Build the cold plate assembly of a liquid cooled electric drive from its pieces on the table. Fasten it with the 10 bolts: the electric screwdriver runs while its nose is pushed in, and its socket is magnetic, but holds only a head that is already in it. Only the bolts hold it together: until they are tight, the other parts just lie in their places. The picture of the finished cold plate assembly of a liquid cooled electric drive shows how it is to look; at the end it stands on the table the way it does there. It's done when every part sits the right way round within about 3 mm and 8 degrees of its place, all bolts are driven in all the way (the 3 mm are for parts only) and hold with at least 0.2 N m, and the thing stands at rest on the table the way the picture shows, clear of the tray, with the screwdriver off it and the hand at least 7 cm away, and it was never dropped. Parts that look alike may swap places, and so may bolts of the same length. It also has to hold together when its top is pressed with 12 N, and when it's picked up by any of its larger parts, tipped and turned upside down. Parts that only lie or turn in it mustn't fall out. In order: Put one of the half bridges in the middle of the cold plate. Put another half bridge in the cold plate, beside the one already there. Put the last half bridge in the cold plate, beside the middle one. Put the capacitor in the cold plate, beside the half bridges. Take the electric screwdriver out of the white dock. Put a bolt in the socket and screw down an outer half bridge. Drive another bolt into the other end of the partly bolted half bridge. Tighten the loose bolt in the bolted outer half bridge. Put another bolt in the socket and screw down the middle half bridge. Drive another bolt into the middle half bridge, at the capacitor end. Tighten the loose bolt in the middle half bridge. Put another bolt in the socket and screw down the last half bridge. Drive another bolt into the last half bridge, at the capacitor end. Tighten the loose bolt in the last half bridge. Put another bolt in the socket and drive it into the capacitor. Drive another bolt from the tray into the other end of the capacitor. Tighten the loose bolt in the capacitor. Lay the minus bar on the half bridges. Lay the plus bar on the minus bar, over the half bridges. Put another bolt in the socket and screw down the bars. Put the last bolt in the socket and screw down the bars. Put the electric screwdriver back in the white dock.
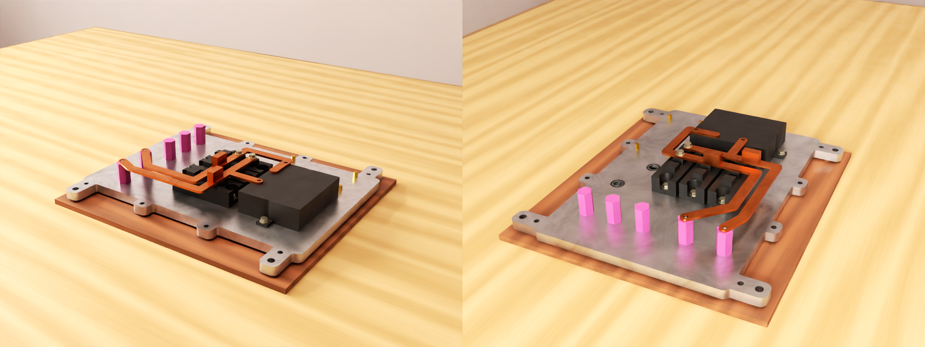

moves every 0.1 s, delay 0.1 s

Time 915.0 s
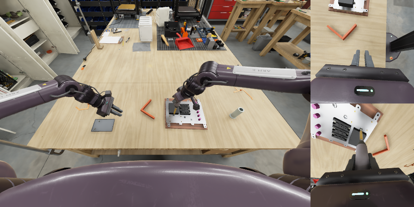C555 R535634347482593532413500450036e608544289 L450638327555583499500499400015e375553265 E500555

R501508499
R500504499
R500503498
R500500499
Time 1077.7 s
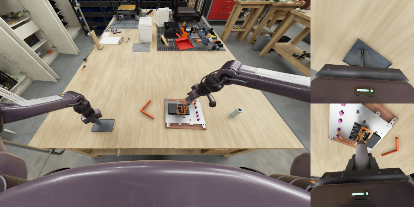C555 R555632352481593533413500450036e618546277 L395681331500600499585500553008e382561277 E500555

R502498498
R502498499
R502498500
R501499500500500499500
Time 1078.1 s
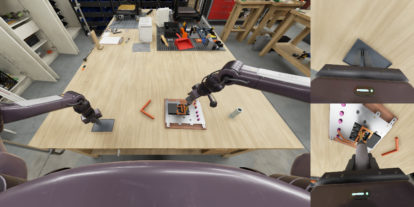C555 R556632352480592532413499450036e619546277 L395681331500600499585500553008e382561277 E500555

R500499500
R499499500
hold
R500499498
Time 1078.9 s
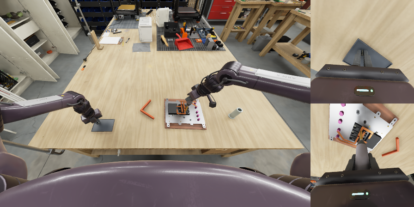C555 R556634352481593533413500450036e618546278 L395681331500600499585500553008e382561277 E500555

R501502498
hold
hold
hold
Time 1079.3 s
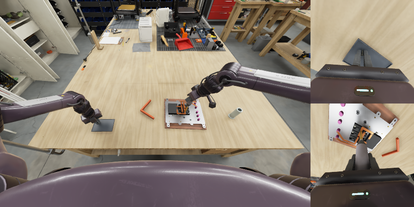C555 R556634352481592533413500450036e618546278 L395681332500600499585500553008e383561278 E500555

hold
hold
L500500499501500500515
hold
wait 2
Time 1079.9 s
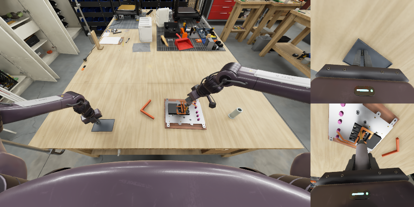C555 R556634352481592533413500450036e619546278 L395681332500600500585500553017e382561277 E500555

L501499499500500500494
hold
hold
hold
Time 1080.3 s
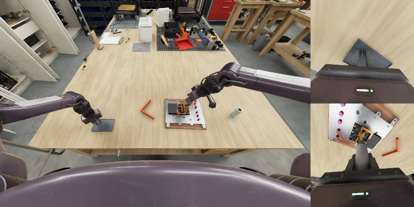C555 R556634352481592533413500450036e619546278 L395681331500600500585500553011e382561277 E500555

hold
hold
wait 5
R501501500
hold
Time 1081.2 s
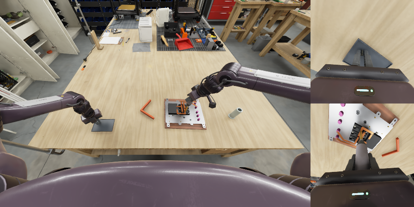C555 R556634352481592533413500450036e619546278 L396681332501600500585500553011e382561277 E500555

R500501500
R500501499
hold
R501502499
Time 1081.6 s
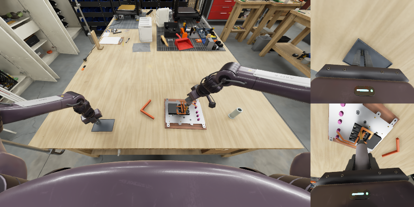C555 R556635352481593532413500450036e618546278 L396681332501600500585500553011e382561277 E500555

hold
R501503499
hold
R501503499
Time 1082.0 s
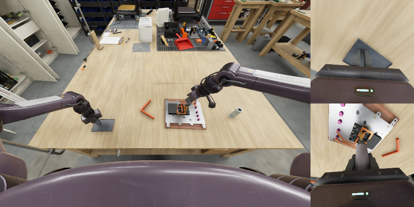C555 R556635352481593533413500450036e618546278 L396681332501600500585500553011e382561277 E500555

R501503499
R501504499
hold
hold
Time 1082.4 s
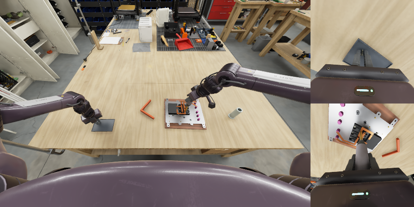C555 R556635352481593533413500450036e618546279 L396681332501600500585500553011e382561277 E500555

hold
R501503499
hold
hold
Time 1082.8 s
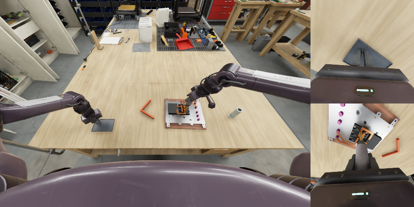C555 R556636352481593533413500450036e618546279 L396681332501600500585500553011e382561277 E500555

R501503499
hold
R501503499
hold
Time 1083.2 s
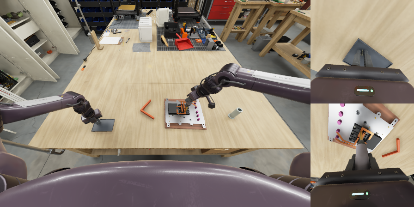C555 R556636352481593532413500450036e618546279 L396681332501600500585500553011e383561277 E500555

R501503499
hold
R501503499
hold
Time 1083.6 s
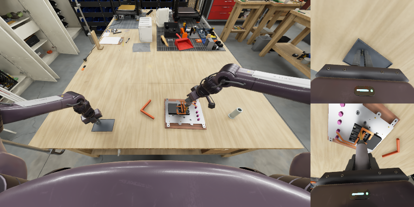C555 R556636352481593532413500450036e618547279 L396681332501600500585500553011e383561277 E500555

R501503499
hold
R500503499
hold
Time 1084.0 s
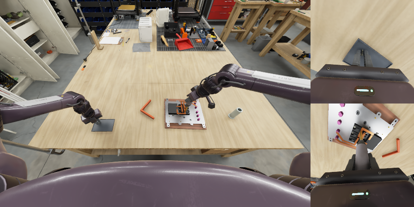C555 R556636352481593532413500450036e618547279 L396681332501600500585500553011e382561277 E500555

hold
R501503499
hold
hold
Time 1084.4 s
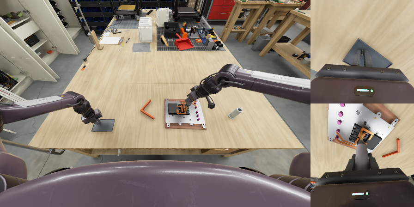C555 R556636352481593532413500450036e618547279 L396681332501600500585500553011e382561277 E500555

hold
hold
R501503499
hold
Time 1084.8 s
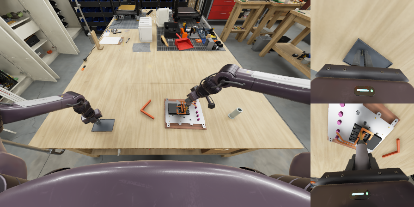C555 R556637352481593532413500450036e618547279 L396681332501600500585500553011e382561277 E500555

hold
hold
R501503499
hold
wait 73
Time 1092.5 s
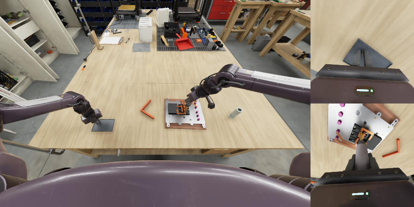C555 R556637352481593532413500450036e618547279 L396681332501600500585500553011e383561278 E500555

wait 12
L500499499500500500504
hold
hold
hold
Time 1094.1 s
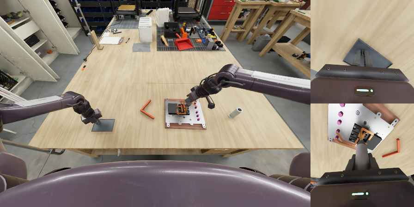C555 R556637352481593532413500450036e618547279 L395681332501600500585500553011e382561277 E500555

L501499500
L500499502
L499499503500501500500
L498499502
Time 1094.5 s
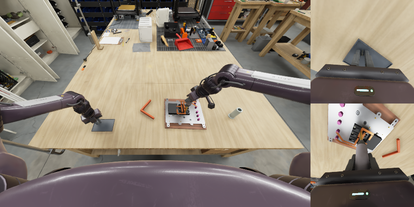C555 R556637352481593532413500450036e618547279 L395681332501600500585499553015e383561278 E500555

L498499502
L500499502
L501499501500501500500
L500500500
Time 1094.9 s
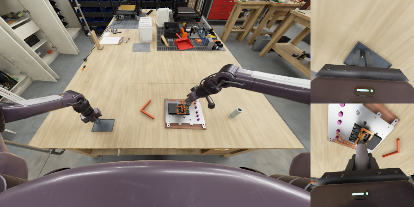C555 R556637352481593532413500450036e618547279 L394681334501600500585499552015e383561279 E500555

hold
hold
L501500499500500501486
hold
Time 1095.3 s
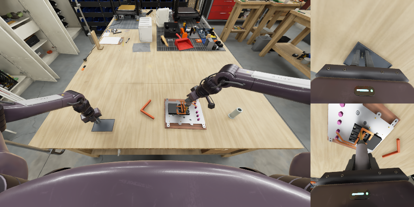C555 R556637352481593532413500450036e618547279 L394681334500600500586500552015e383561279 E500555

hold
hold
hold
hold
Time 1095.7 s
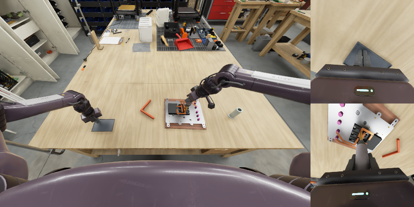C555 R556637352481593532413500450036e618547279 L394681334500600500586500552003e383562279 E500555

hold
hold
hold
hold
hold
hold
hold
R501503499
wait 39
L500499500
R501502499 L500498500
R501499499 L501495500
R501494499 L502488500
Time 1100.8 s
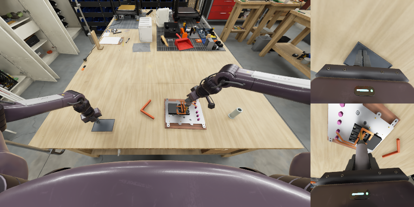C555 R556636352481593532413500450036e618547279 L394681334500600500586500552003e383561279 E500555

R500488499 L506482500500498499500
R500479498 L513478501500495497500
R498470498500500501500 L524479502500491494500
R493470498501499503500 L537484504499486492500
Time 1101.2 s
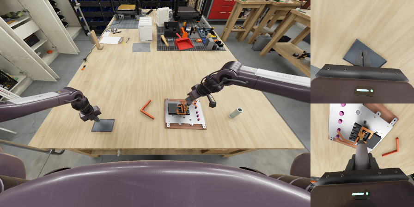C555 R555630351481593532413500450036e619544276 L398673334503600500583497556003e381558275 E500555

R483475499501498507500e500494499 L547488507498482490500
R470486499501497513500 L553491510497480488500
R459493499502497518500 L556492510496479487500
R454497497503496521500e501512500 L555492509495480488500
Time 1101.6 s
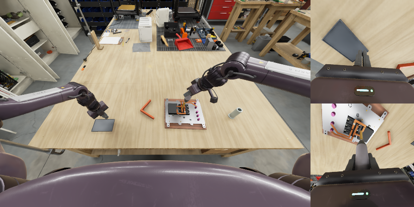C555 R545622352466588533416488447036e620545276 L420668338520598499562488578003e384561279 E500555

R451498496503495523500 L555492508494480488500
R449498495502495524500 L556491507494480487500
R449499495502495523500 L555491506493480487500
R452498497502495522500e491519512 L553490507492481488500
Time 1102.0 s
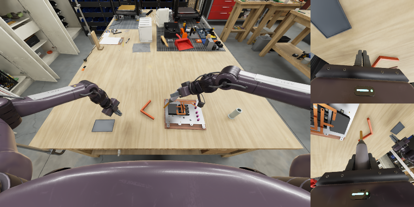C555 R523623350436570532429462441036e619554277 L444666342538593499533487594003e388566284 E500555

R458500497502496519500 L551491507491482489500
R465503497502497515500 L546491507492484490500e514510512
R473505497501498510500 L538490506494488492500
R482506497500499505500 L527491502496493494500
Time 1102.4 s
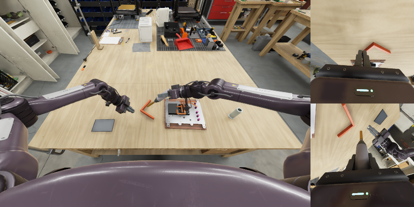C555 R505623350419551529444447436036e615560282 L466661345552585500506497600003e393570287 E500555

R489505497 L516493500498496497500
R494504498 L507495500
hold
hold
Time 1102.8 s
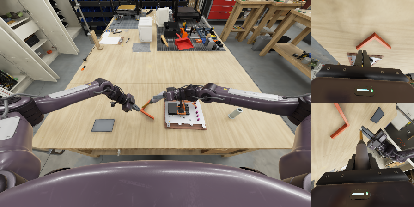C555 R501626349418549529446446436036e613562283 L472659346555583500500500600003e394571288 E500555

L500499499
hold
hold
L500499499
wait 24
L501498499
L502497499
L505495500
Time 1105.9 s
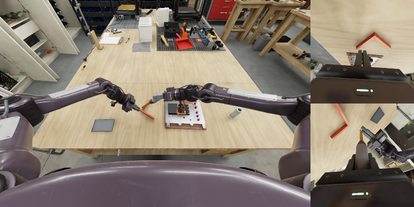C555 R501626349418549529446446436036e613562283 L473658346555583500500500600003e395570288 E500555

L507494500
L506495500
L503495499
L502496499
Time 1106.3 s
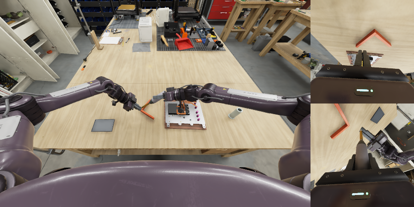C555 R501626349418549529446446436036e613562283 L475657346555583500500500600003e395570289 E500555

L501497499
L501498499
L501498499
L502498498
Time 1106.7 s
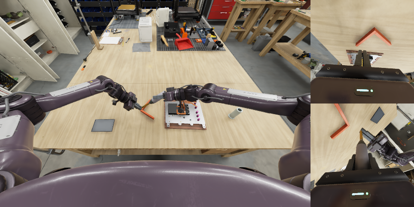C555 R501626349418549529446446436036e613562283 L476656346555583500500500600003e396570290 E500555

hold
L501498498500500499500
R499499499501500501500 L500497499
hold
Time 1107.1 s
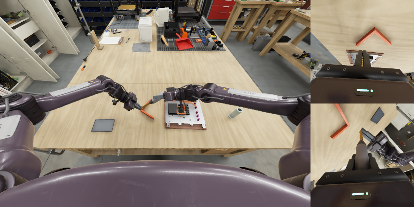C555 R501626349417549529446446436036e613562283 L476655346556583500500500600003e395570289 E500555

L501497501
L502498501
L504499500
L504499498
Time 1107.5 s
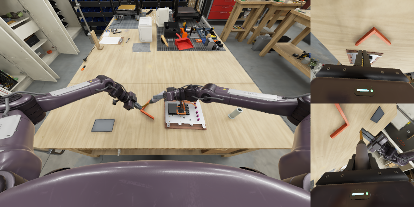C555 R501626350417548529446446436036e613562283 L476655347555583500500500600003e396570290 E500555

L502498496
L501497497
L501496499
L502496500
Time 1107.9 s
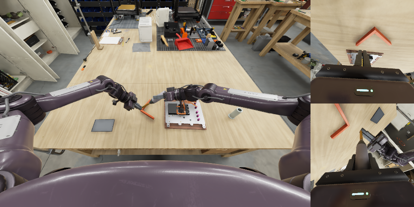C555 R501626349417548529446446436036e613562283 L476655346555583500500500600003e396570290 E500555

L504496500
L505495500
L506494500
hold
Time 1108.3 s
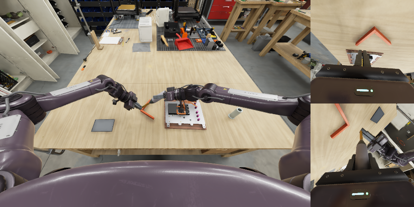C555 R502625350417548529446446436036e613562283 L476655347555584500500500600003e396570290 E500555

L505495499
hold
L503496499
hold
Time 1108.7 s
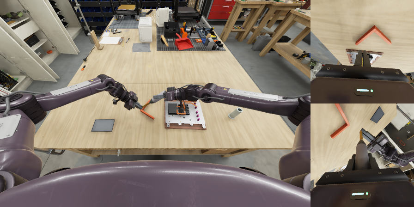C555 R502625350417548529446446435036e613562283 L477654347555583500500500600003e396570290 E500555

L502497499
L501499499
L500500498
L500500498
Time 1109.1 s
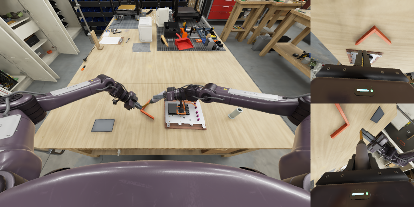C555 R501625350417548529446446435036e613562283 L477655347555583500500500600003e396570290 E500555

hold
hold
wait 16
L501499499500500500514
L501499499500500500512
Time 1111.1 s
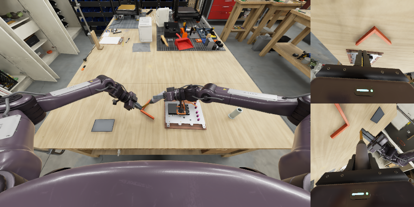C555 R501626350417548529446446436036e613562283 L476655347555583500500500600003e396570290 E500555

hold
hold
hold
hold
